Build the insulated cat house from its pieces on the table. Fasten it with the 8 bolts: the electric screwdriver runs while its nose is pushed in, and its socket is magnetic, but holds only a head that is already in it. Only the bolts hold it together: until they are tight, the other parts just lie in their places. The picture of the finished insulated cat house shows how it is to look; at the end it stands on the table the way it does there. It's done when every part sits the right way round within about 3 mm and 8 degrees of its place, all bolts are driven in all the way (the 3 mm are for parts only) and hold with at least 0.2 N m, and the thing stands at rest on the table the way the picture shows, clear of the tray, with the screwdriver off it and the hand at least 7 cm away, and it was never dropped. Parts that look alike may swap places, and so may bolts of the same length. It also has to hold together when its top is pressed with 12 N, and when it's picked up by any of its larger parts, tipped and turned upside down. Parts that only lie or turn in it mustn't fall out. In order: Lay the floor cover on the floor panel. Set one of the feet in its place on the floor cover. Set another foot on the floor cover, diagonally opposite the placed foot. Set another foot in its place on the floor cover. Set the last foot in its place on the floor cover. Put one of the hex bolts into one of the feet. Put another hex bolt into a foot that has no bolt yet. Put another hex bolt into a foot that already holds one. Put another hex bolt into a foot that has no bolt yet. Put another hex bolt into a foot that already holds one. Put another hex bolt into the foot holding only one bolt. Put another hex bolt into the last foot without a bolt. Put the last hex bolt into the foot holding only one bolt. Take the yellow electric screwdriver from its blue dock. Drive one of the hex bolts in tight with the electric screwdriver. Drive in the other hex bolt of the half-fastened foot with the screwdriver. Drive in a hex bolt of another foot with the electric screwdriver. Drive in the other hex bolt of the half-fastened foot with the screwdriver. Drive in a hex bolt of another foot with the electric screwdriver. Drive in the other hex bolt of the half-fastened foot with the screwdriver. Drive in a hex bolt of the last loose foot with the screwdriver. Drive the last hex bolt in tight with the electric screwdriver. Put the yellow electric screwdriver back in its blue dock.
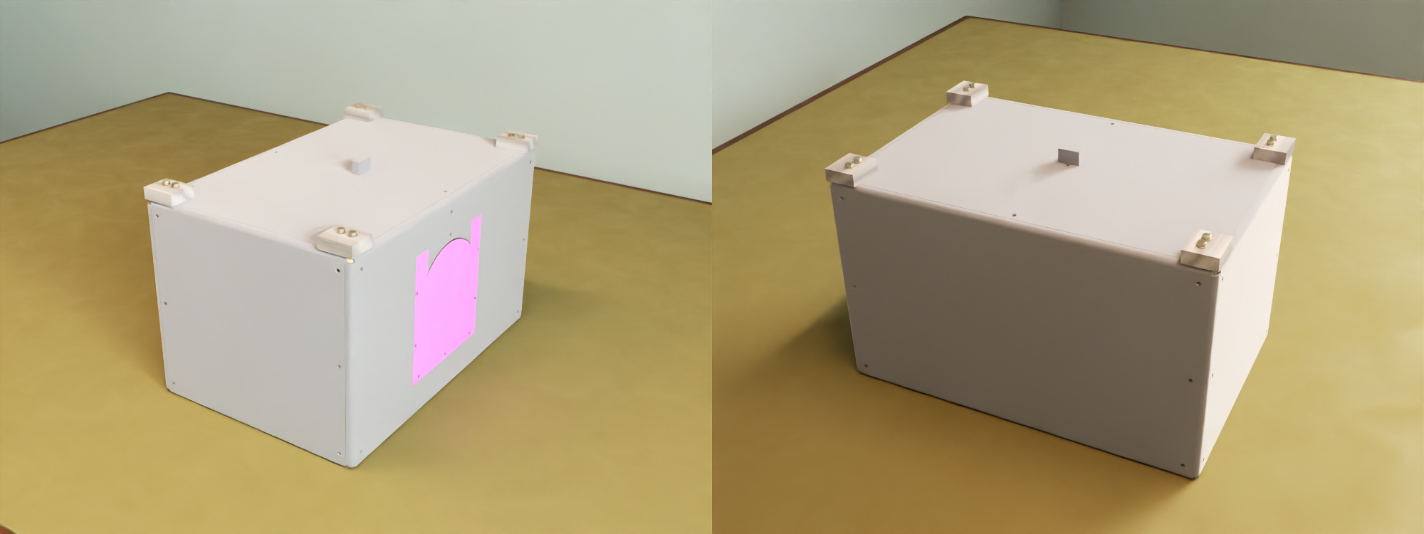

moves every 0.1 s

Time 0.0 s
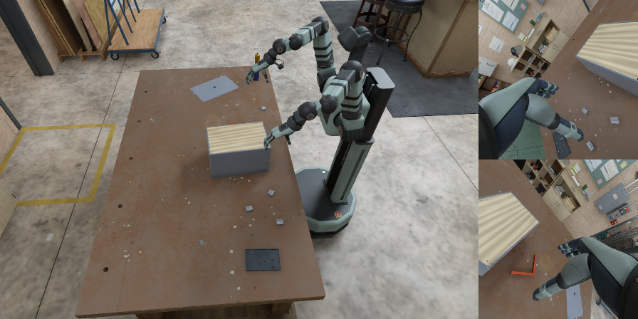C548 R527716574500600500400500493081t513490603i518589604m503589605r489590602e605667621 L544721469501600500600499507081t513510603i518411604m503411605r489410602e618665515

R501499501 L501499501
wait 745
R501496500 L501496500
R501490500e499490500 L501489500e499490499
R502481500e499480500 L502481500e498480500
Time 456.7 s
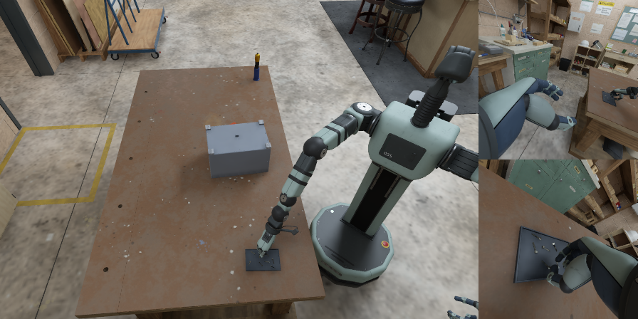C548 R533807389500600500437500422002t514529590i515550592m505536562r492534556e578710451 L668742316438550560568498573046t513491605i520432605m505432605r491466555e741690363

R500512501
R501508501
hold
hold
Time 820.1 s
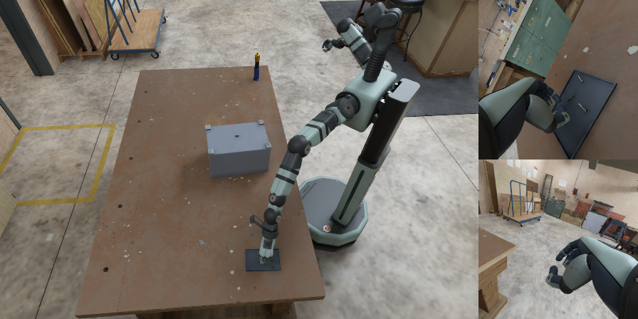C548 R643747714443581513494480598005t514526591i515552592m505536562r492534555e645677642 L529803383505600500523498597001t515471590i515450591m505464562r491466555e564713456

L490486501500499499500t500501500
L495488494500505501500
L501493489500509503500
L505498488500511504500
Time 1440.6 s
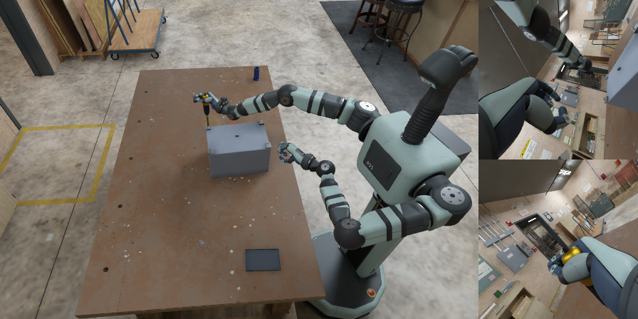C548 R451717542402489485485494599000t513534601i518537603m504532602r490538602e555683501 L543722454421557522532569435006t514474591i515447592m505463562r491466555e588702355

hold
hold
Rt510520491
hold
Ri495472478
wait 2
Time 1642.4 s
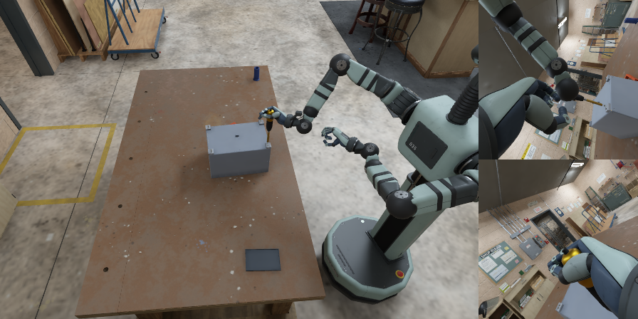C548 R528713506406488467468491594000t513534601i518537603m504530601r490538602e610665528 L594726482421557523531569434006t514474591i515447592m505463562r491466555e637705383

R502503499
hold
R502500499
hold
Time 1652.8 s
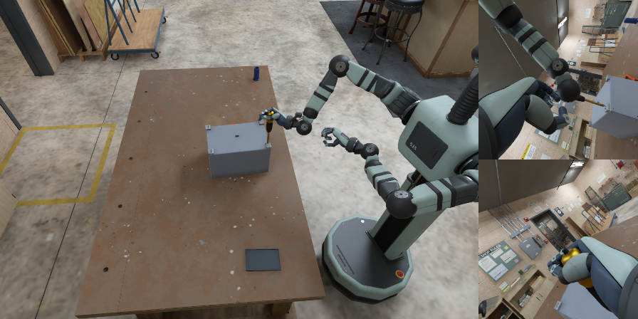C548 R528715506406488467468491594000t513534601i518537603m504530600r490538602e610666527 L594727482421557523531569434006t514474591i515447592m505463562r491466555e637705383

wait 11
Ri495472478
hold
hold
hold
hold
hold
hold
hold
hold
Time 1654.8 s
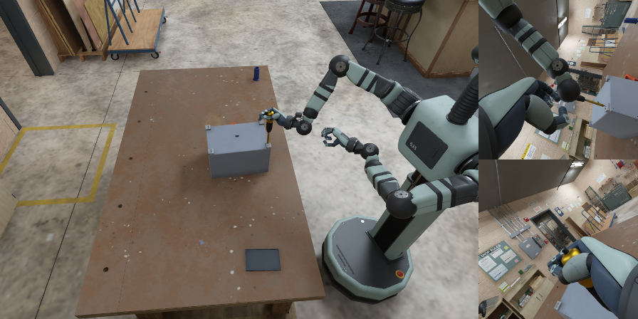C548 R528715506406488467468492594000t513534601i518537603m504530600r490538602e610666527 L594727482421557523531569434006t514474591i515447592m505463562r491466555e637705383

hold
hold
hold
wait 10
R502501499
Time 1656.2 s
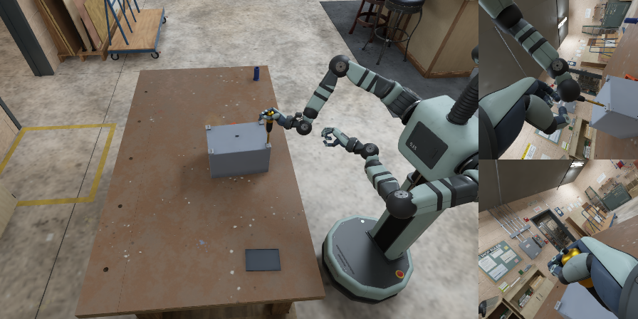C548 R528715506406488467468492594000t513534601i518537603m504530600r490538602e610666527 L594727482421557523531569434006t514474591i515447592m505463562r491466555e637705383

hold
R502502500
hold
R501502500
hold
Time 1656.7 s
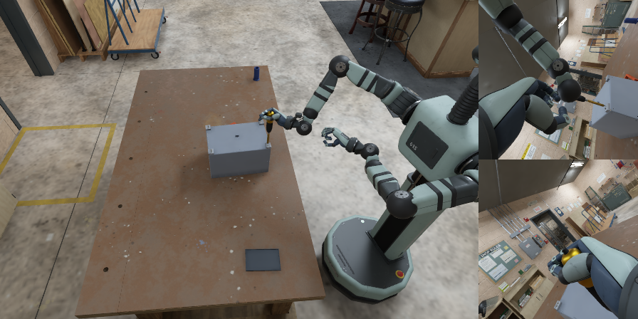C548 R528715506406488467468491594000t513534601i518537603m504530600r490538602e609666527 L594727482421557523531569434006t514474591i515447592m505463562r491466555e637705383

R502502500i495471478
R502502500
Ri495473479
R501502499t507518492i495473480
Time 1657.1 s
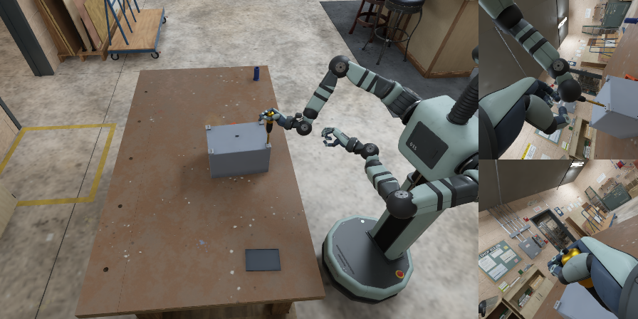C548 R528715506406489467468491594000t513534601i518537604m504530600r490538602e609666527 L594727482421557523531569434006t514474591i515447592m505463562r491466555e637705383

hold
R502502499i495473480
R502502500
hold
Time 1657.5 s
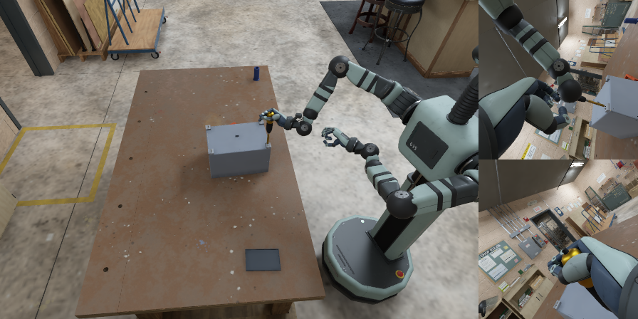C548 R528716506406488467468491594000t513534601i518537604m504530600r490538602e609666527 L594727482421557523531569434006t514474591i515447592m505463562r491466555e637705383

R501502500
hold
hold
hold
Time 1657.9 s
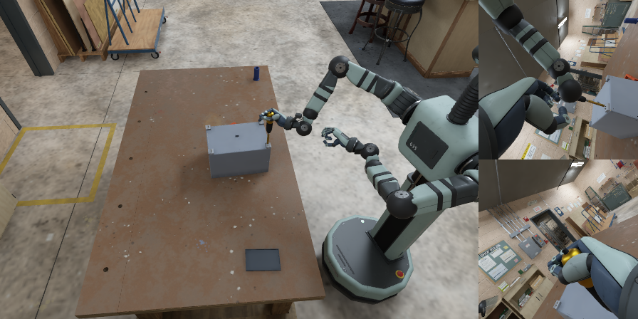C548 R528716506406489467468491594000t513534601i518537604m504530600r490538602e609666527 L594727482421557523531569434006t514474591i515447592m505463562r491466555e637705383

hold
hold
hold
R502502500
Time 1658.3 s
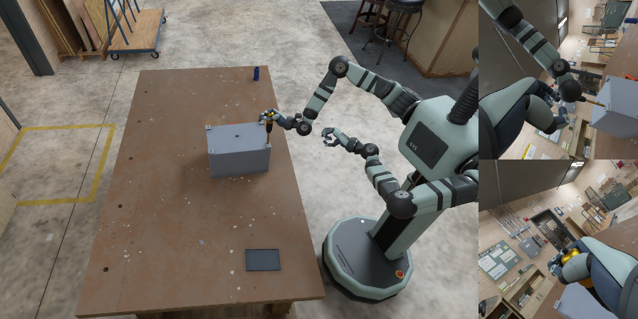C548 R528716506406489467468492594000t513534601i518537604m504530600r490538602e609666527 L594727482421557523531569434006t514474591i515447592m505463562r491466555e637705383

hold
R502502499
R501502499
hold
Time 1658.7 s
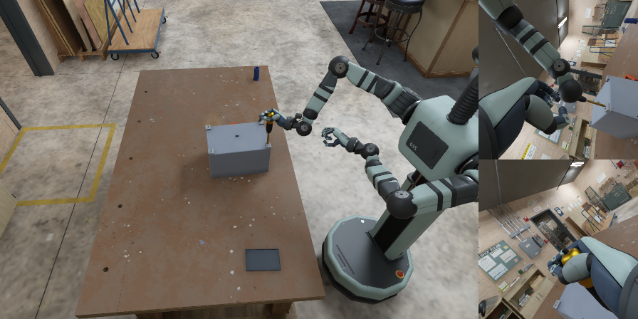C548 R528716506406489467468492594000t513534601i518537604m504530600r490538602e609667527 L594727482421557523531569434006t514474591i515447592m505463562r491466555e637705383

R501503500
hold
hold
hold
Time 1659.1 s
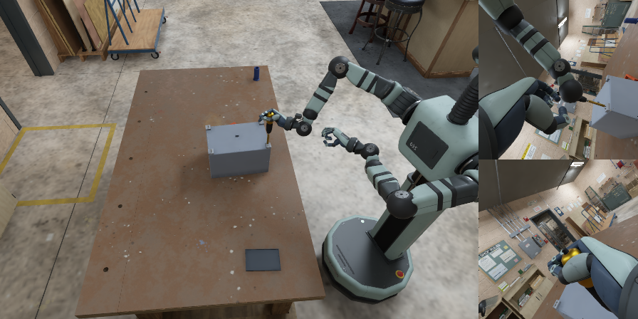C548 R528716506406489467468492594000t513534601i518537604m504530600r490538602e609667527 L594727482421557523531569434006t514474591i515447592m505463562r491466555e637705383

hold
hold
hold
R502502500
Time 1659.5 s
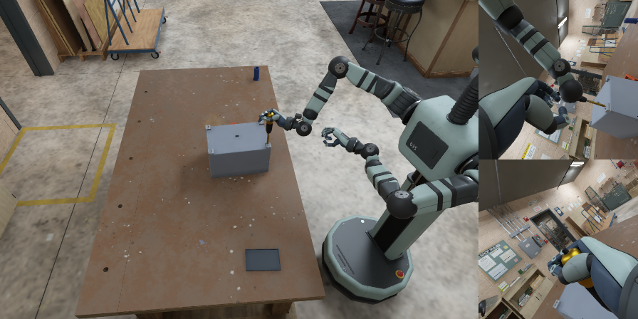C548 R528716506406489467468492594000t513534601i518537604m504530600r490538602e609667527 L594727482421557523531569434006t514474591i515447592m505463562r491466555e637705383

hold
hold
R501502499
hold
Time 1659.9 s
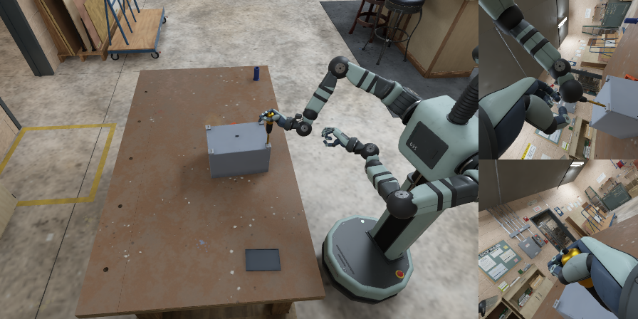C548 R528716506406489467468492594000t513534601i518537604m504530600r490538602e609667527 L594727482421557523531569434006t514474591i515447592m505463562r491466555e637705383

hold
hold
R502502500i495472479
hold
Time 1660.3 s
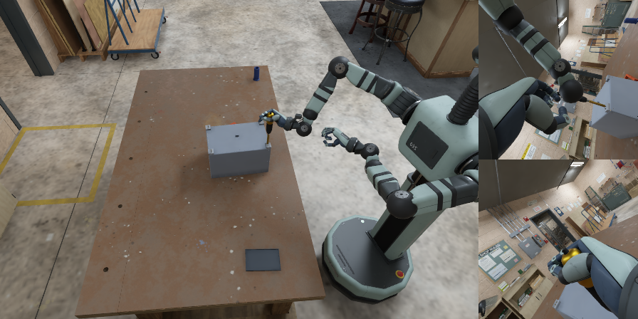C548 R528717506406489467468492594000t513534601i518537604m504530600r490538602e609667527 L594727482421557523531569434006t514474591i515447592m505463562r491466555e637705383

Ri495473480
hold
R501502499
hold
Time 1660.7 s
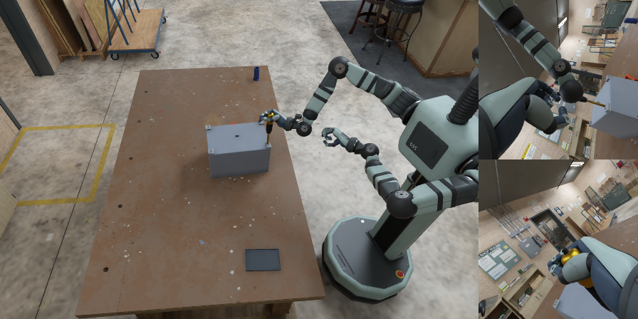C548 R528717506406489467468492594000t513534601i518537604m504530600r490538602e609667527 L594727482421557523531569434006t514474591i515447592m505463562r491466555e637705383

R501502500
hold
hold
hold
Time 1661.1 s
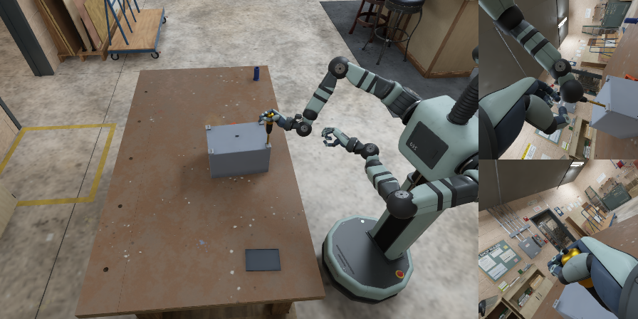C548 R528717506406489467468492594000t513534601i518537604m504530600r490538602e609667526 L594727482421557523531569434006t514474591i515447592m505463562r491466555e637705383

hold
hold
R502502499
hold
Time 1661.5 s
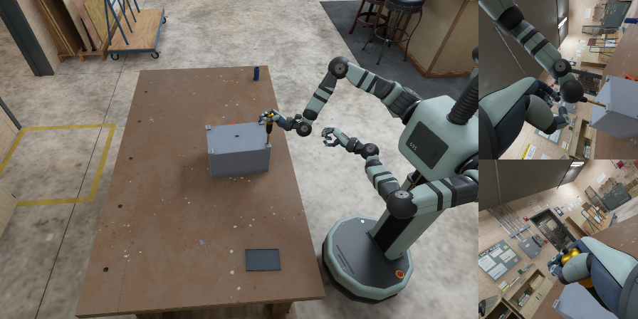C548 R528717506406489467468492594000t513534601i518537604m504530600r490538602e609667526 L594727482421557523531569434006t514474591i515447592m505463562r491466555e637705383

R501502500
R501502500
hold
hold
